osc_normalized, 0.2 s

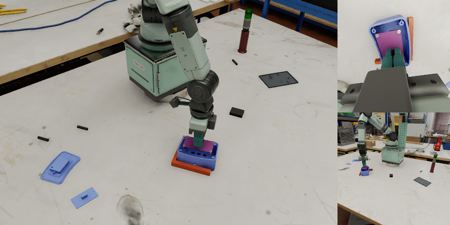R 380 -168 88, 0 1 -100, 57 -82 -1, 7. Camera 875 -688 816, -59 48 -65, 63 78 0

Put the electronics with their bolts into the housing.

[-0.001, -0.002, -0.009, 0.000, 0.000, 0.000, 1.00]
